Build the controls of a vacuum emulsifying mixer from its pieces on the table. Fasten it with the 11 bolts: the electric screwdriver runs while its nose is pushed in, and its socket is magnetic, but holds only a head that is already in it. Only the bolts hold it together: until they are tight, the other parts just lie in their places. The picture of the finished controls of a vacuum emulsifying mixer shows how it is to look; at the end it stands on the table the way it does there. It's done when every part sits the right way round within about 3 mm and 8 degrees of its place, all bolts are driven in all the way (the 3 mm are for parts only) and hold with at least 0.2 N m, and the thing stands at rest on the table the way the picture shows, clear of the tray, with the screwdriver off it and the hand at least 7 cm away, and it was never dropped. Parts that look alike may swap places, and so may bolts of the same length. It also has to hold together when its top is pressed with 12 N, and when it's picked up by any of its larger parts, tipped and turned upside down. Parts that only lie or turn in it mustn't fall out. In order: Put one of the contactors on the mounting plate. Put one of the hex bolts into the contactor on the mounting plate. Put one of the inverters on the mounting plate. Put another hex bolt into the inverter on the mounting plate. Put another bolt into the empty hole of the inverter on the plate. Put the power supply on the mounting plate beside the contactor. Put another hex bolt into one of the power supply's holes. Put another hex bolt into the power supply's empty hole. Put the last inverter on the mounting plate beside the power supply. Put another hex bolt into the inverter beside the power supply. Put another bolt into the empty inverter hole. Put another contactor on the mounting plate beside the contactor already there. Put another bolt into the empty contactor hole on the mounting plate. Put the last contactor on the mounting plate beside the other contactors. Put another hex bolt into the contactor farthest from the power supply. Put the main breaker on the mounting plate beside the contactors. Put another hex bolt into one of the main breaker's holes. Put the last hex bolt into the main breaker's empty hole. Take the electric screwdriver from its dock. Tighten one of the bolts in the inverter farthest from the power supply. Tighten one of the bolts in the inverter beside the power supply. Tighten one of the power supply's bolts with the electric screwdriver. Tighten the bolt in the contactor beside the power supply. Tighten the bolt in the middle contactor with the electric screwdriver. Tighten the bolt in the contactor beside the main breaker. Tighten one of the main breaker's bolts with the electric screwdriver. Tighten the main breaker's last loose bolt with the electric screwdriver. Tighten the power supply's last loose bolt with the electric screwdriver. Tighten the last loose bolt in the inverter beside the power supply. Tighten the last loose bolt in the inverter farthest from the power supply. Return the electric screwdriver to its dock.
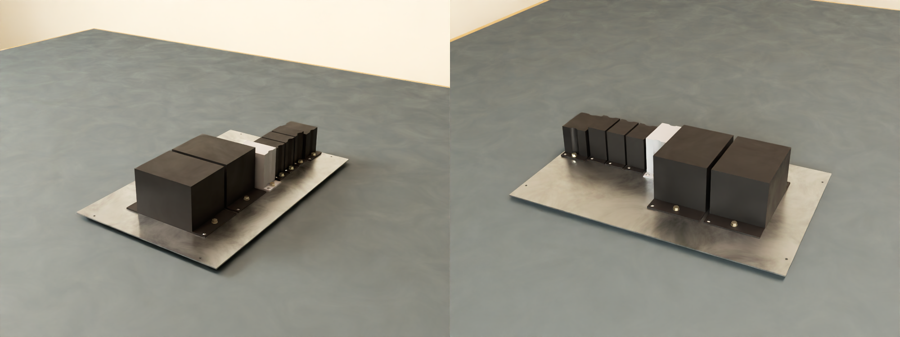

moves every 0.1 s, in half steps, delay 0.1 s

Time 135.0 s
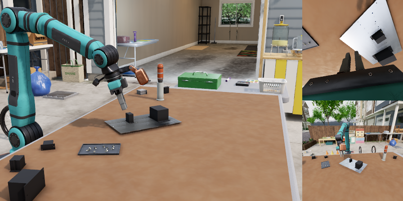C514 R470594578533594498508500600014

R481502456496542486500
R481502456496542486500
R481500456494542487500
R480502454493542488500
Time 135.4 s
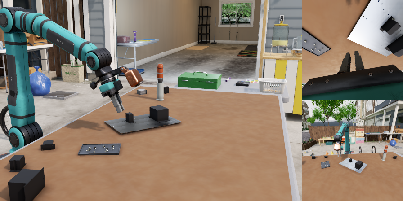C514 R467594570539591486534499594014

R480502454493542488500
R480502454493542488500
R480504454491544489500
R478506455489544490500
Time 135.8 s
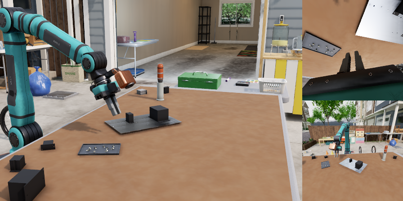C514 R464595561540587472558499581014

R478506455489542490500
R476506456489542490500
R476508456488542492500
R476508454488542492500
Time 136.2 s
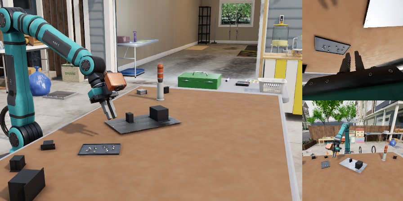C514 R460597553536583457578499563014

R476510449488542492500
R474516446487540495500
R473524444489534496500
R475532443490526498500
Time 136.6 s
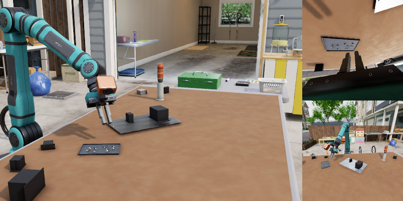C514 R456600543527578443591499542014

R479532452
R488532468
R495522483498502501500
R497512493
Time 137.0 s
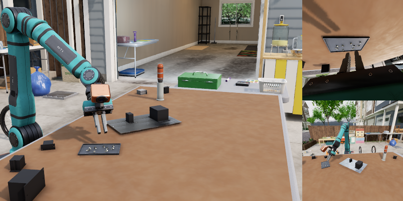C514 R453606536524576440593500536014

hold
hold
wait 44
R502502499497500499500
R503506497492500497500
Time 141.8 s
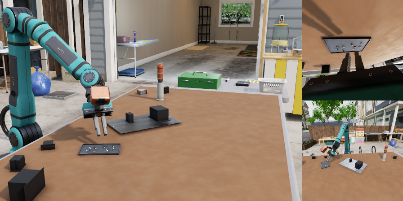C514 R453607536523576439593500536014

R504510494489502496500
R502508495487502495500
R502508495487500495500
R502508495487500495500
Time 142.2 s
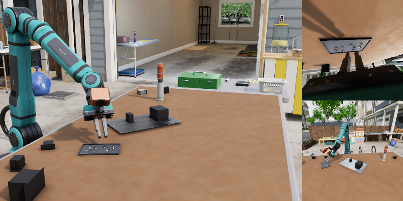C514 R454609534525571434594500535014

R502508495487500495500
R502508495487500495500
R502508495487500495500
R501508497487500495500
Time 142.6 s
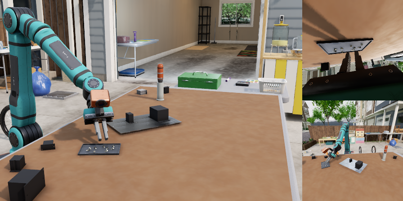C514 R454611533527565429594500535014

R501508497488502497500
R502506499489500496500
R502508499492500497500
R500510500494500496500
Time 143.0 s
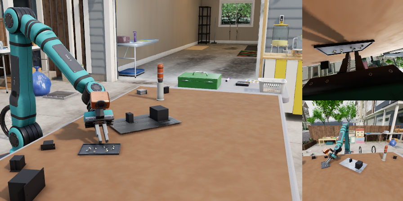C514 R455613532528559424594500535014

R498510501
R498510501
R498508501
R500506500
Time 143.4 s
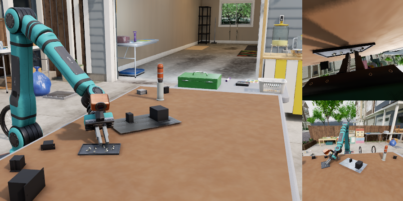C514 R455615532529558423594499535014

hold
hold
R499498503
hold
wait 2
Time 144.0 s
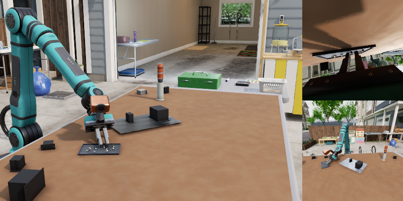C514 R455616532529558423594499535014

hold
R498496501500500500486
hold
hold
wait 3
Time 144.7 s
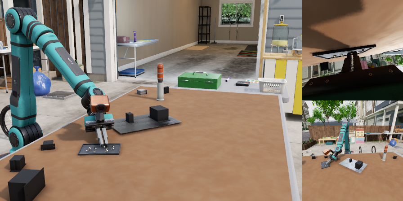C514 R455616532529558423594499535006

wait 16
R499492503
R499478503
R502460505501500502500
R507448510505500502500
R514446518508500503500
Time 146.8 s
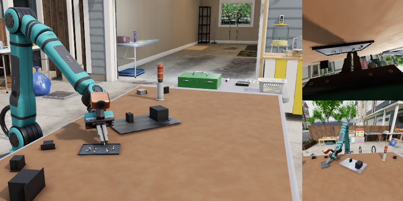C514 R456611533528559424594500535006

R523452527515498504500
R534462538521496508500
R544476551528496510500
R551488563532496512500
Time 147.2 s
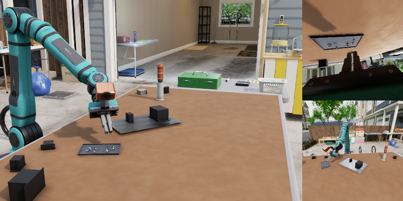C514 R461604539526568432593500536006

R559498570537494514500
R564504577540494515500
R565504579541494515500
R566504580541494515500
